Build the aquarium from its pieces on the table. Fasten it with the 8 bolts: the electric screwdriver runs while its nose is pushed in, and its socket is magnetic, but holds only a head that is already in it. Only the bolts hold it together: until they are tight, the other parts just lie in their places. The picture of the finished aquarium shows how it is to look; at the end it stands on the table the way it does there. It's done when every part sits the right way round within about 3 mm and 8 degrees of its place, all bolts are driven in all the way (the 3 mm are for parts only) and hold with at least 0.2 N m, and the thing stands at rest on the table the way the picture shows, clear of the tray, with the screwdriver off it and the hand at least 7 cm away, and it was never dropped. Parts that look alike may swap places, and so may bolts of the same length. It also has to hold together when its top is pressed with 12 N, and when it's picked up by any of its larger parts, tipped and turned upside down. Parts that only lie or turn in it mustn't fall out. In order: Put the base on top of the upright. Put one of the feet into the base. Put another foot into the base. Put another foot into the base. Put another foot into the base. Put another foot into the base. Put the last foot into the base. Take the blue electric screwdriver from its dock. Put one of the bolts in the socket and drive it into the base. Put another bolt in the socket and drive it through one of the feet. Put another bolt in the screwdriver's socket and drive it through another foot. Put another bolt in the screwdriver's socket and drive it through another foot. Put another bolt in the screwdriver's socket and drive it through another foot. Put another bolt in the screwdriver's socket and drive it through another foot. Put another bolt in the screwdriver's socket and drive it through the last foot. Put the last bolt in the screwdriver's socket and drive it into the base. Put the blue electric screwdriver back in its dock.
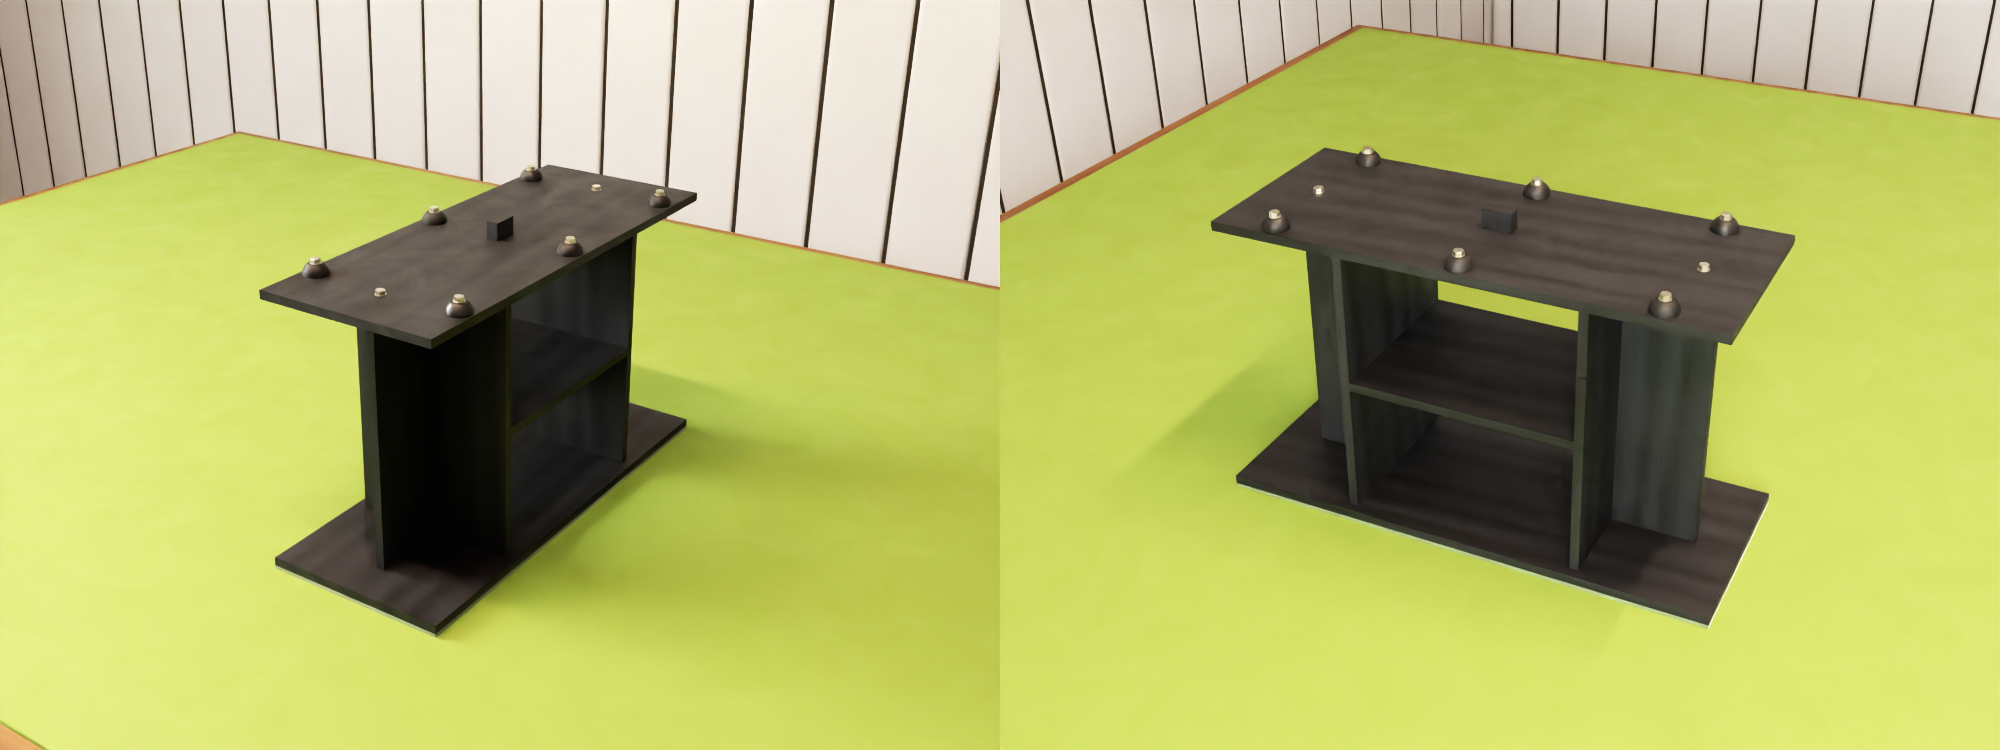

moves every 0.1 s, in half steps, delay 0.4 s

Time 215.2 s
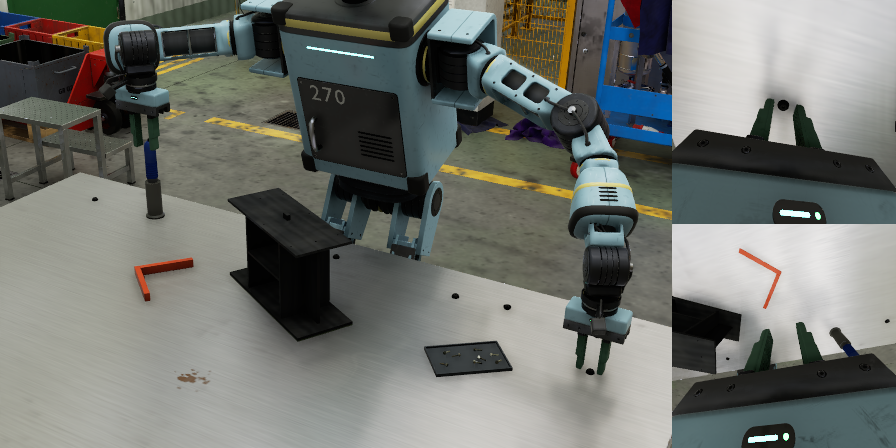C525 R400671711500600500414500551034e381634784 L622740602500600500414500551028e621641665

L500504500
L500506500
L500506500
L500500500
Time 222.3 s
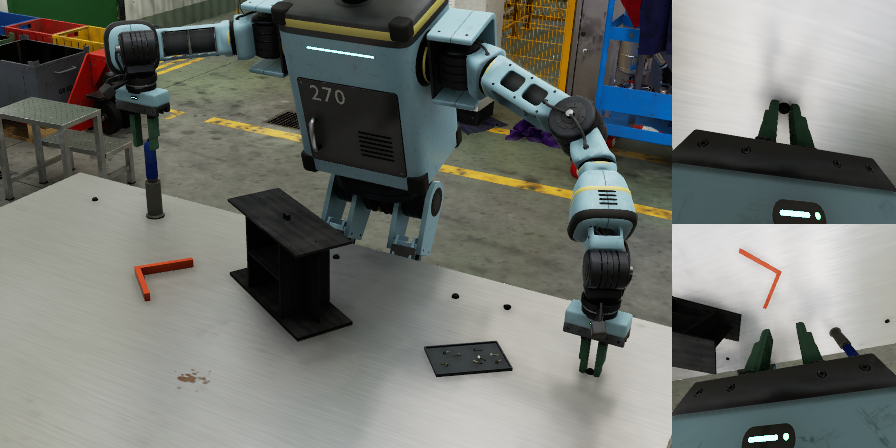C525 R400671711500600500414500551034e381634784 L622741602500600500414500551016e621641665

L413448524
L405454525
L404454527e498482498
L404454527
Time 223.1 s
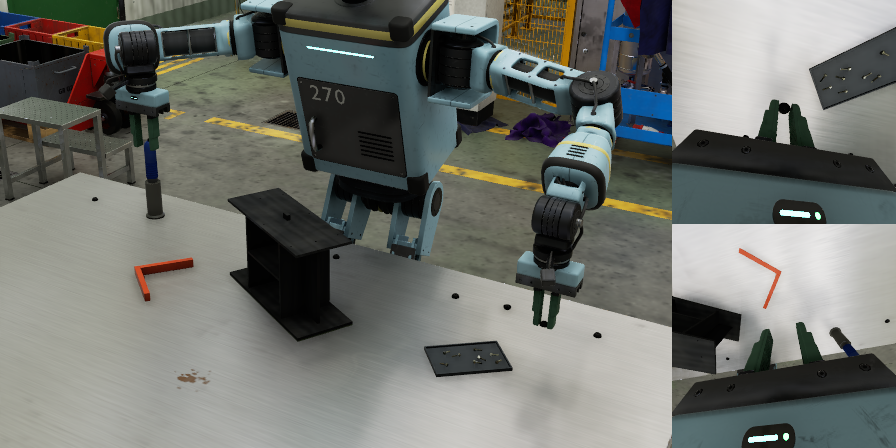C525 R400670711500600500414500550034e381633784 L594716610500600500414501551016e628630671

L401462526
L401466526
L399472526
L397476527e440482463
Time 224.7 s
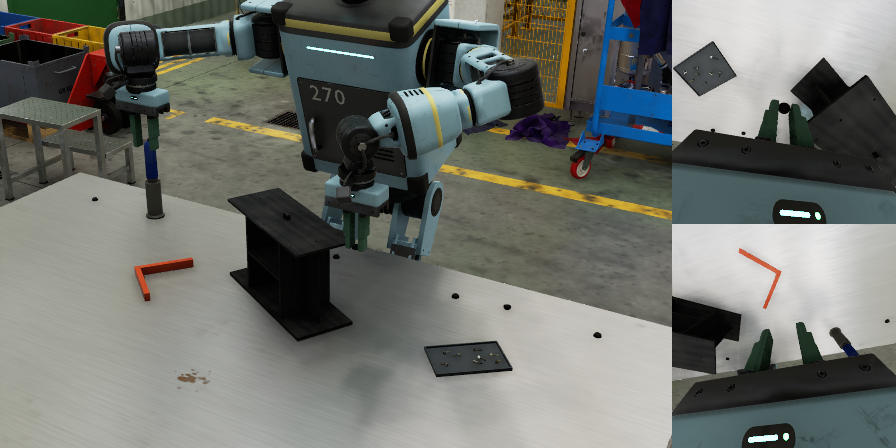C525 R400671711500600500414500551034e381634784 L506690632501600500414501551016e577618649

L457520511
L484526503
L496522501
L500516500
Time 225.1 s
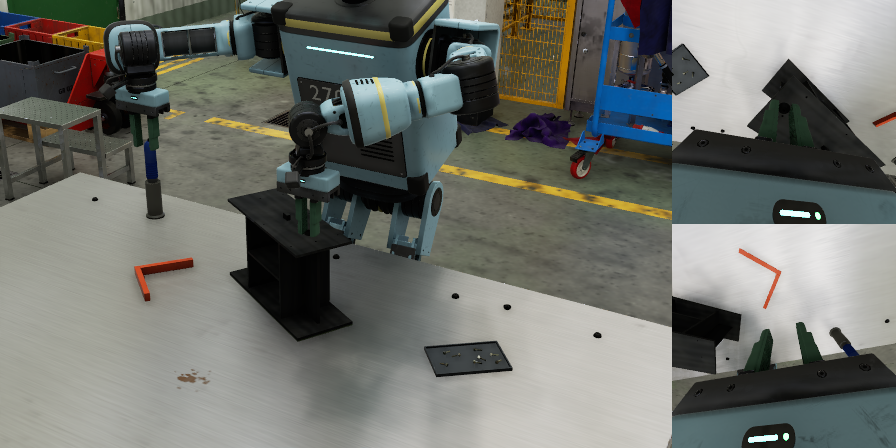C525 R400671711500600500414500551034e381634784 L484686638501600500414501551016e557617650

L500510500
L500506500
L502504500
hold
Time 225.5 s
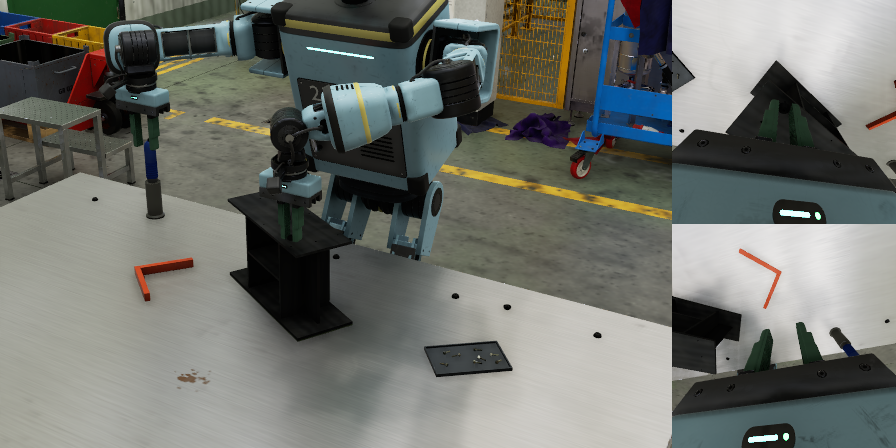C525 R400670711500600500414500550034e381634784 L481691639500600500414500551016e555620650

hold
hold
hold
hold
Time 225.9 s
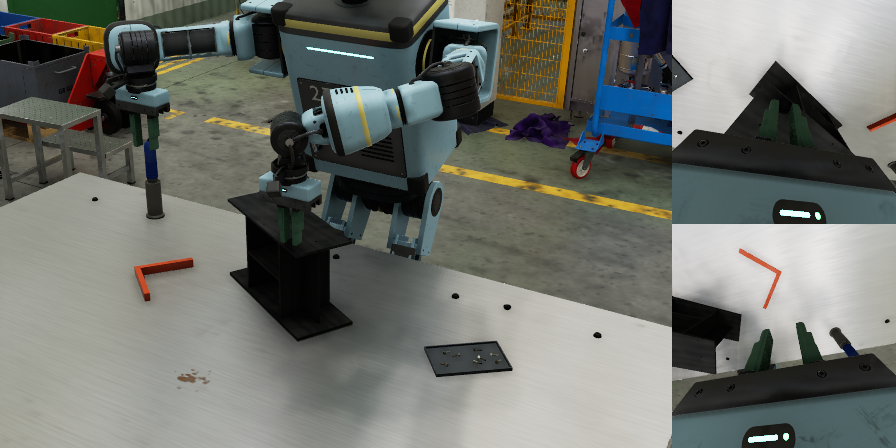C525 R400671711500600500414500551034e381634784 L481692638500600500414500551016e555620650

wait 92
L500502500
L498504500
L498506500
L498508500
L498508500
hold
L500502500
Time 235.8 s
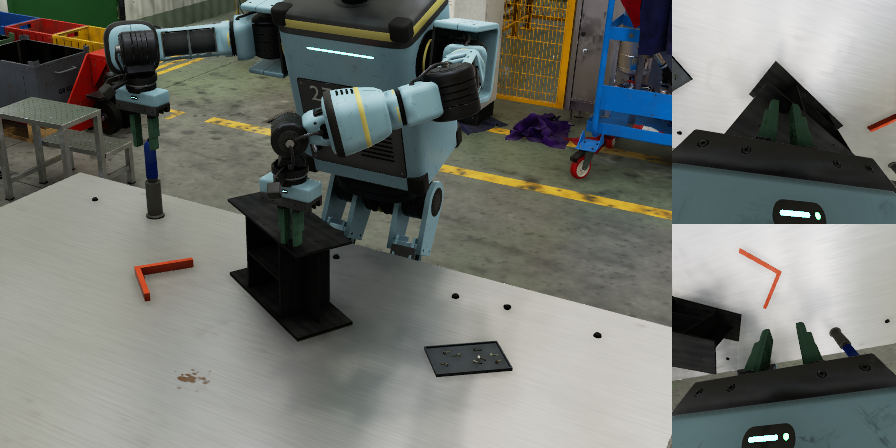C525 R400671711500600500414500551034e381634784 L481693639500600500414500551016e555621650

hold
hold
hold
hold
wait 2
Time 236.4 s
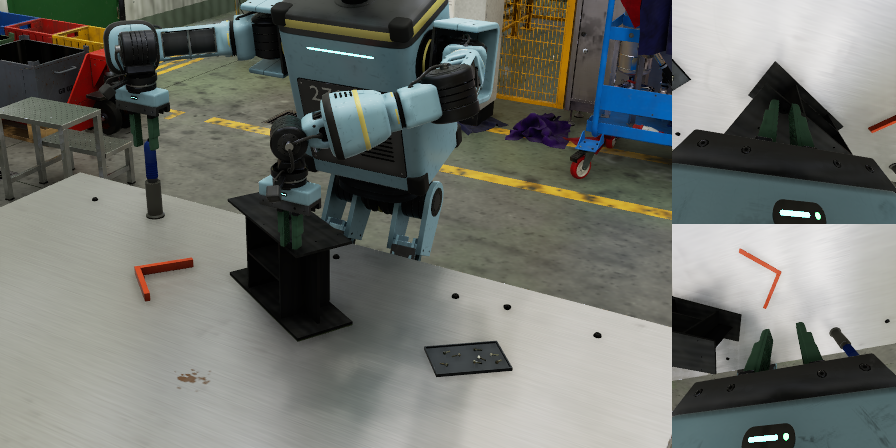C525 R400671711500600500414500551034e381634784 L481694639500600500414500551016e555621650

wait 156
L500500500500500500508
hold
hold
hold
L500490500
L498470500
L505452515e511468502
L516444542
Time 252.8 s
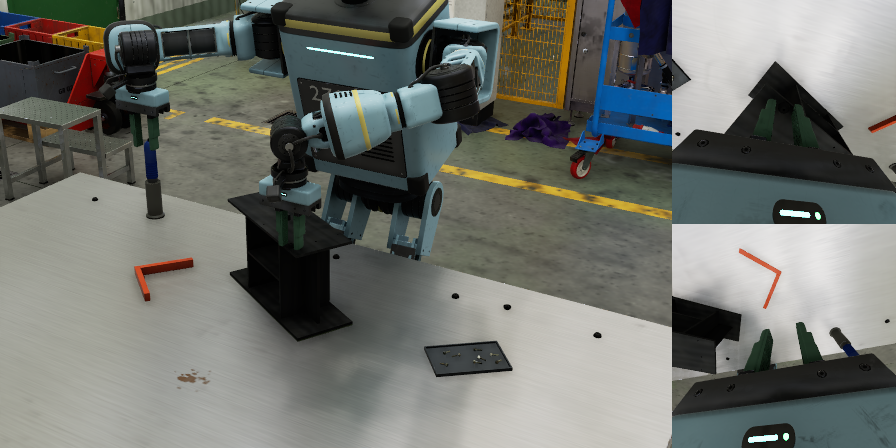C525 R400671711500600500414500551034e381634784 L481694639500600500414500551024e555621650

L527452566
L533468581
L536478587e531474502
L537480591
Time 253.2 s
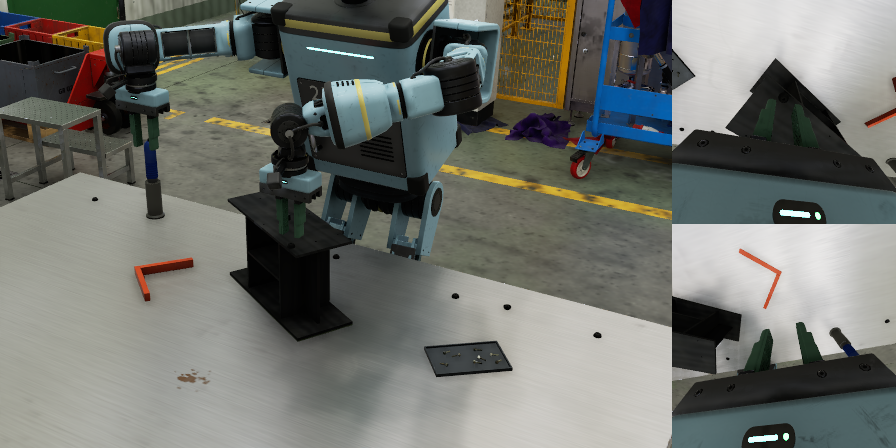C525 R400670711500600500414500551034e381634784 L482685643500600500414500551024e557615650

L537480591
L537484591e515478503
L536482589
L537480591
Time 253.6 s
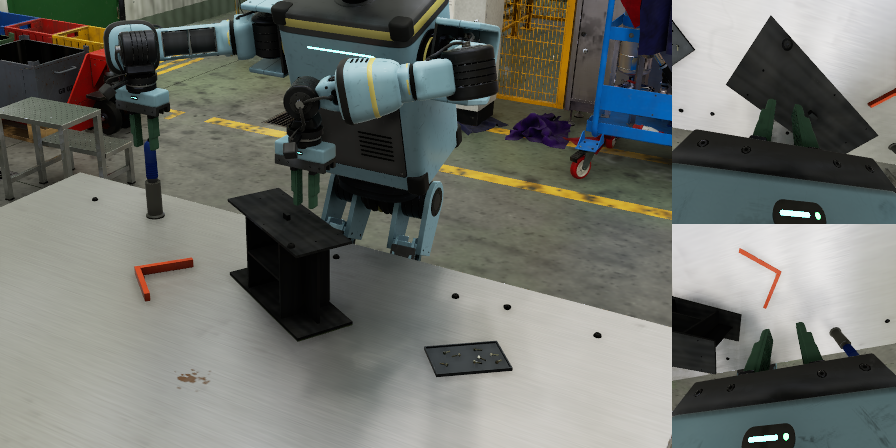C525 R400670711500600500414500551034e381633784 L489679661500600499414500551024e564610651

L530480580
L522488559e495482507
L514494538
L509496523
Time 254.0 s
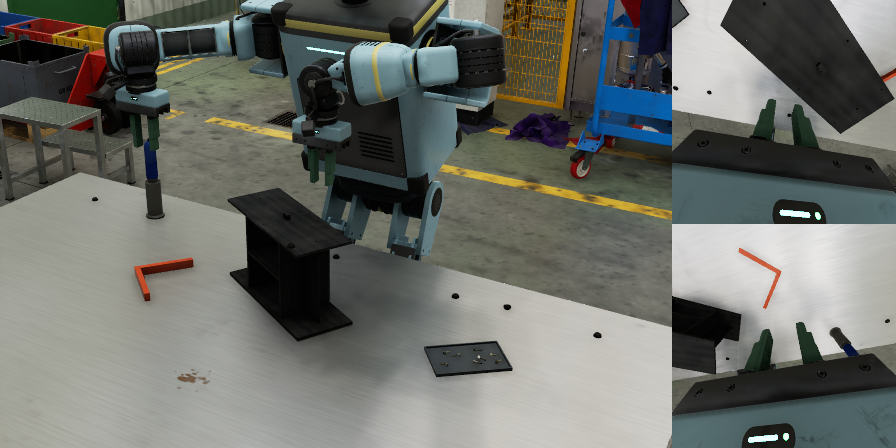C525 R400671711500600500414500551034e381634784 L496676678500600499414501551024e567606651

L505500513
hold
hold
hold
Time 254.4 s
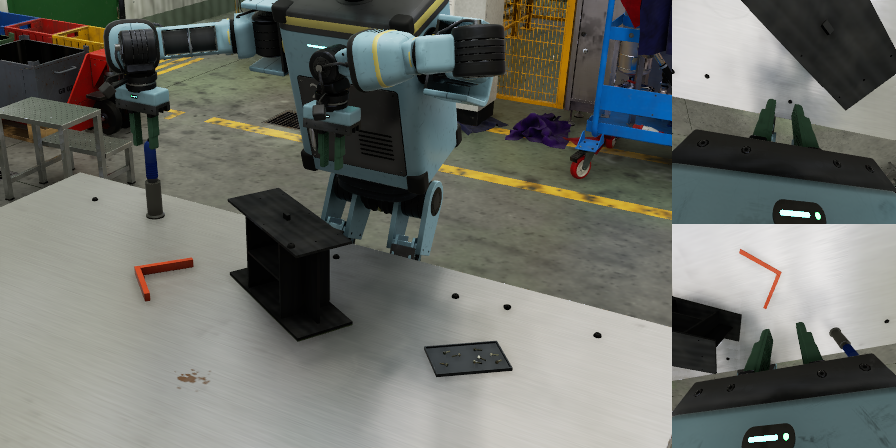C525 R400671711500600500414500550034e381633784 L501673690500600499414501551024e566602653

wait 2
B495498500
B484492500
B470485500
B458479500
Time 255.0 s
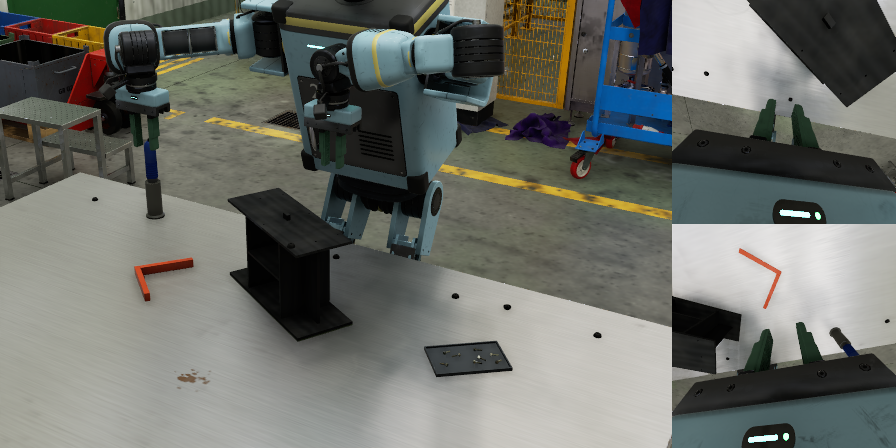C525 R400671711500600500414500550034e381633784 L501673690500600500414501551024e566602653

B454478499
B459480499
B470485500
L500504490 B485492500
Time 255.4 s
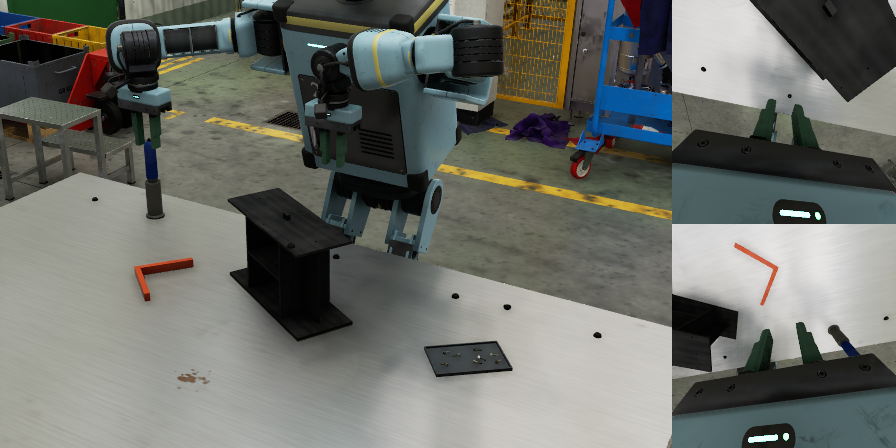C525 R400671720500600500414500550034e382633796 L501673699500600500414500551024e567602665

hold
hold
hold
hold
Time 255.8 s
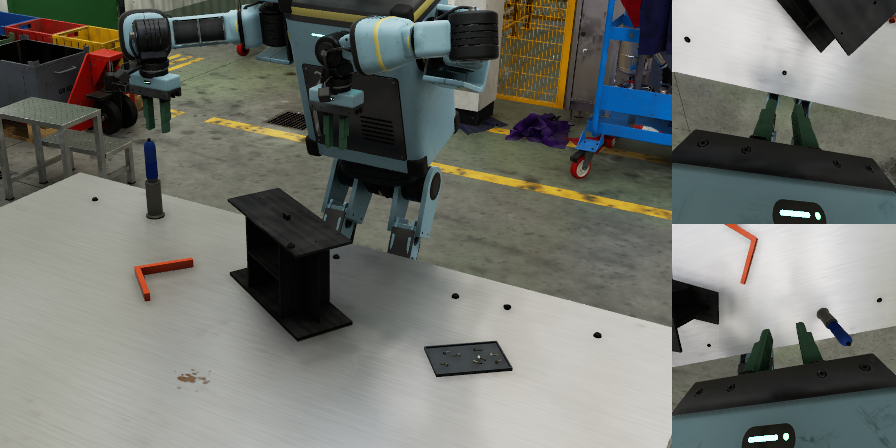C525 R402670739500600499414500551034e383633811 L503672718500600499414501551024e568602679

hold
hold
hold
hold
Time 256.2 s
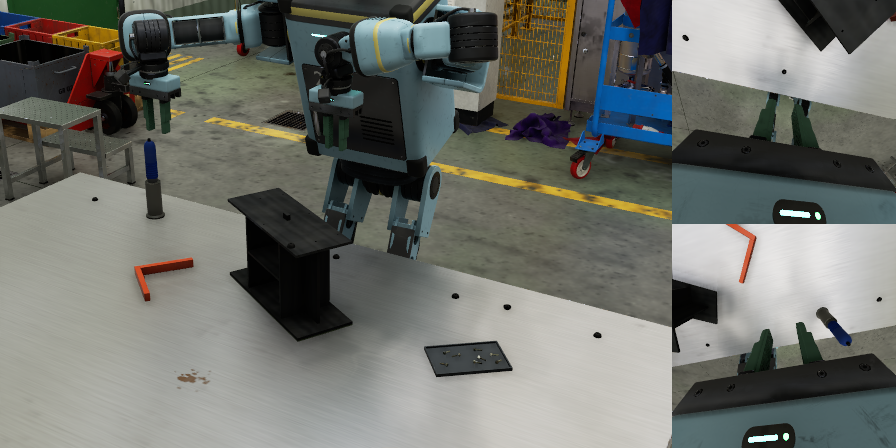C525 R402671738500600500414500551034e383633811 L503673717500600500414500551024e568602680

hold
hold
hold
hold
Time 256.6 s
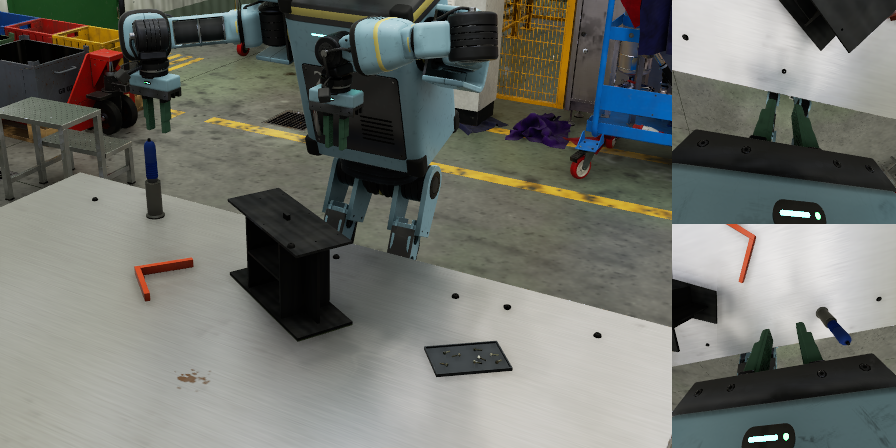C525 R402671739500600500414500551034e383633812 L503673718500600500414500551024e568602680

L500504500500500500504
L500520500
L500542500
L500568500
L502588500
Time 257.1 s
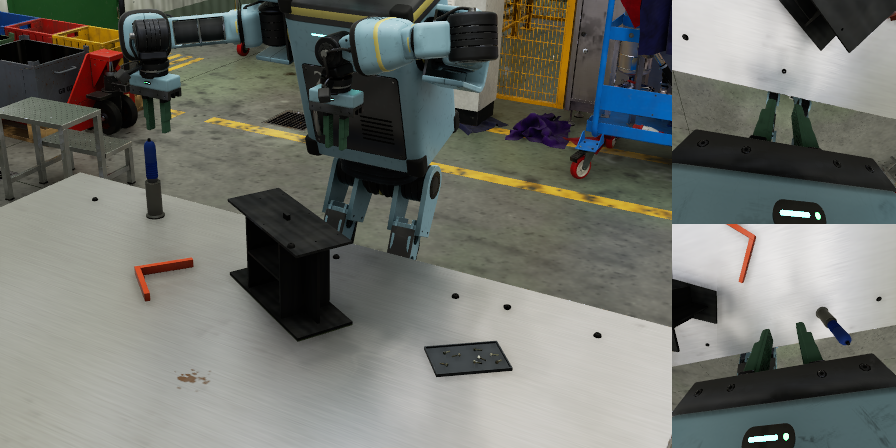C525 R402671739500600500414500551034e383633812 L503673718500600500414500551024e568602680

L502596502e480550492
L500596502
L498594502
L500592502
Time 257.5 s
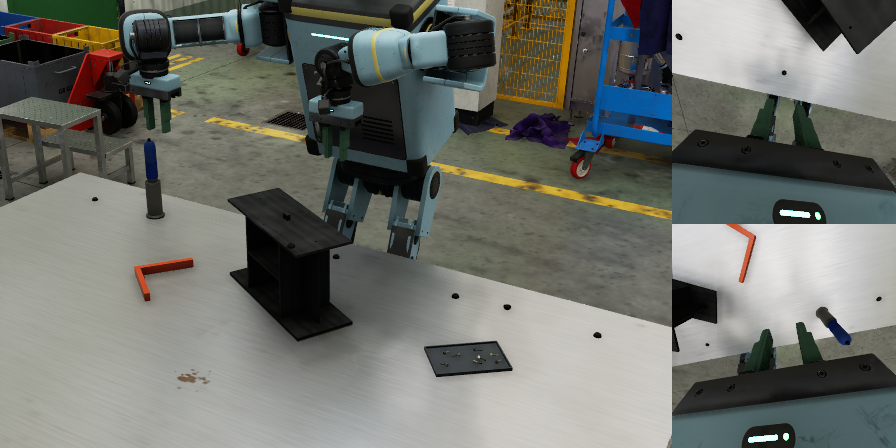C525 R402671739500600500414500551034e383633812 L503684718501600500414501551028e565610678

L502594502e482558500
L503596504
L503594504
L502592502e485558507
